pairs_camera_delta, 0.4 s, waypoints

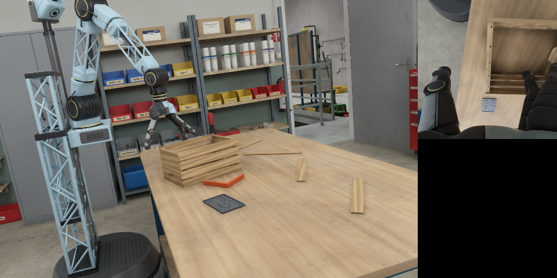R -189 4 1506, 13 97 21, 86 -22 46, 152, tips 0 -93 176, 30 125 157, 0 90 179, -30 124 157. Base. Camera 1250, -13 -97 -20

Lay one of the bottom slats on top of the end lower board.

position x=+3 y=-4 z=+2 rotation rx=-0.1 ry=-0.5 rz=-0.1 thumb thumb_x=+0 thumb_y=+3 thumb_z=+0 index index_x=+0 index_y=+0 index_z=+0 middle middle_x=+0 middle_y=-3 middle_z=+0 ring ring_x=+0 ring_y=+0 ring_z=+0
